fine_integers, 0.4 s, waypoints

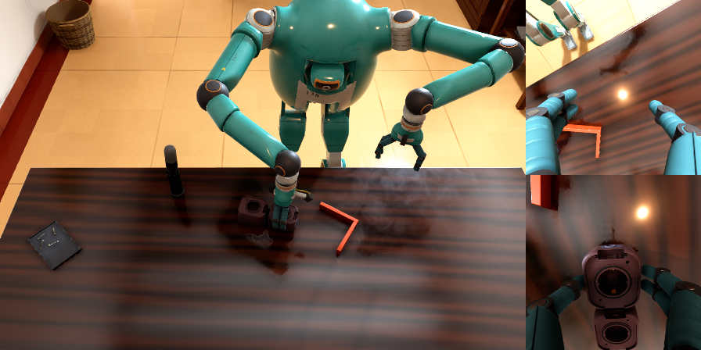R 574 -152 810, 0 -1 -100, 97 -26 1, 75, tips 0 -47 146, 12 45 146, -12 45 147. L 436 201 913, 0 0 -100, 49 87 0, 101, tips 0 60 146, 12 -59 147, -12 -59 147. Base. Camera 1345 -216 1935, -64 0 -77, -1 100 1
57386,-15206,81029,24844,19101,-13,7502,0,-4667,14555,1151,4546,14633,-1152,4545,14664,43580,20142,91339,7877,30410,35,10118,0,5969,14560,1151,-5860,14683,-1151,-5858,14693,0,0,0

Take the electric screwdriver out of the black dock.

57388,-15192,81241,24842,19102,-5,8071,0,-4896,14552,1151,4791,14627,-1151,4790,14658,43565,20129,91295,7901,30417,18,10151,0,5984,14557,1151,-5884,14680,-1152,-5842,14688,-9,37,0
